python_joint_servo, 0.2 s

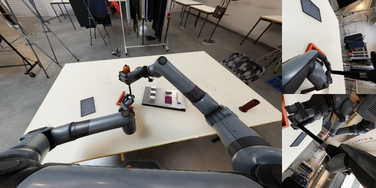R joints 46 30 -36 95 123 -54 -152, 549 143 258, 44 90 -5, -90 43 -4, 0, tips 38 58 105, 24 37 69, 6 36 69, -13 33 63. L joints 25 45 -62 124 145 82 31, 527 84 108, 92 -37 16, -39 -72 58, 0, tips 17 -40 107, 24 -50 109, 6 -45 65, -13 -42 58. Torso joints 610. Base. Camera 127 3 600, 64 2 -77, 4 -100 0
right.servo_j([0.804, 0.516, -0.634, 1.663, 2.153, -0.947, -2.649])
right.gripper.move(0.000)
right.move_thumb(0.038, 0.058, 0.105)
right.move_index(0.024, 0.037, 0.069)
right.move_middle(0.006, 0.036, 0.069)
right.move_ring(-0.013, 0.033, 0.063)
left.servo_j([0.437, 0.778, -1.090, 2.162, 2.529, 1.436, 0.549])
left.gripper.move(0.000)
left.move_thumb(0.017, -0.040, 0.107)
left.move_index(0.024, -0.050, 0.109)
left.move_middle(0.006, -0.045, 0.065)
left.move_ring(-0.013, -0.042, 0.058)
torso.move(0.610)
base.move(0.000, 0.000, 0.000)

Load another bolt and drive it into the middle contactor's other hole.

right.servo_j([0.804, 0.519, -0.636, 1.668, 2.152, -0.941, -2.638])
right.move_thumb(0.037, 0.060, 0.104)
right.move_index(0.023, 0.046, 0.057)
right.move_middle(0.008, 0.045, 0.058)
right.move_ring(-0.012, 0.044, 0.054)
left.servo_j([0.435, 0.782, -1.093, 2.167, 2.527, 1.430, 0.550])
left.move_thumb(0.018, -0.043, 0.105)
left.move_index(0.024, -0.046, 0.106)
left.move_ring(-0.013, -0.042, 0.059)
